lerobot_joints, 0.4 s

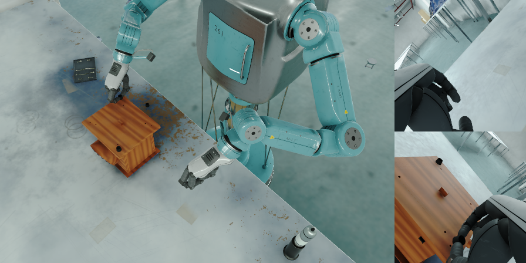R joints 35 40 -41 121 29 -79 37, 471 -175 175, 4 1 -100, 96 26 4, 4, tips 18 33 106, 18 60 107, 6 45 63. L joints 33 50 -25 119 38 -73 30, 513 271 237, 16 -3 -99, -97 17 -16, 15, tips 17 -26 106, 18 -68 108, 6 -44 74. Torso joints 346. Base. Camera 802 579 1042, -40 -44 -80, -74 67 1
{"right_j1.pos": 34.8, "right_j2.pos": 40.5, "right_j3.pos": -40.6, "right_j4.pos": 121.2, "right_j5.pos": 29.1, "right_j6.pos": -79.0, "right_j7.pos": 36.8, "right_grip.pos": 4, "right_thumb_x.pos": 17.5, "right_thumb_y.pos": 33.4, "right_thumb_z.pos": 106.1, "right_index_x.pos": 18.3, "right_index_y.pos": 59.5, "right_index_z.pos": 107.4, "right_middle_x.pos": 6.2, "right_middle_y.pos": 44.8, "right_middle_z.pos": 62.9, "left_j1.pos": 32.6, "left_j2.pos": 49.6, "left_j3.pos": -24.7, "left_j4.pos": 119.2, "left_j5.pos": 37.9, "left_j6.pos": -73.2, "left_j7.pos": 30.3, "left_grip.pos": 16, "left_thumb_x.pos": 16.9, "left_thumb_y.pos": -25.6, "left_thumb_z.pos": 106.4, "left_index_x.pos": 17.6, "left_index_y.pos": -68.3, "left_index_z.pos": 107.8, "left_middle_x.pos": 6.5, "left_middle_y.pos": -43.7, "left_middle_z.pos": 74.4, "t1.pos": 346.3, "forward.pos": 0.0, "left.pos": 0.0, "turn_left.pos": 0.0}

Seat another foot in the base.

{"right_j1.pos": 33.7, "right_j2.pos": 40.3, "right_j3.pos": -41.0, "right_j4.pos": 120.3, "right_j5.pos": 28.0, "right_j6.pos": -77.5, "right_j7.pos": 36.7, "right_grip.pos": 1, "right_thumb_x.pos": 18.0, "right_thumb_y.pos": 38.3, "right_thumb_z.pos": 103.9, "right_index_x.pos": 19.2, "right_index_y.pos": 54.8, "right_index_z.pos": 105.2, "right_middle_x.pos": 6.2, "right_middle_y.pos": 44.6, "right_middle_z.pos": 63.0, "left_j1.pos": 32.6, "left_j2.pos": 49.6, "left_j3.pos": -24.6, "left_j4.pos": 119.2, "left_j5.pos": 37.9, "left_j6.pos": -73.2, "left_j7.pos": 30.4, "left_grip.pos": 17, "left_thumb_x.pos": 17.0, "left_thumb_y.pos": -25.7, "left_thumb_z.pos": 106.4, "left_index_x.pos": 17.6, "left_index_y.pos": -67.6, "left_index_z.pos": 107.8, "left_middle_x.pos": 6.5, "left_middle_y.pos": -43.7, "left_middle_z.pos": 74.4, "t1.pos": 346.3, "forward.pos": 0.0, "left.pos": 0.0, "turn_left.pos": 0.0}
